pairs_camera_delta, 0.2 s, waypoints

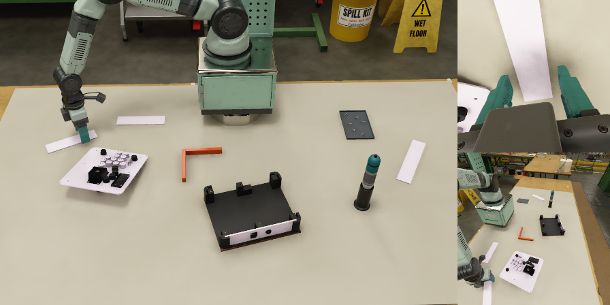R -498 -67 1708, 0 72 70, -46 -62 63, 62. Camera 1168, 0 -72 -70

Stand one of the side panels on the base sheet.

position x=+1 y=+4 z=+4
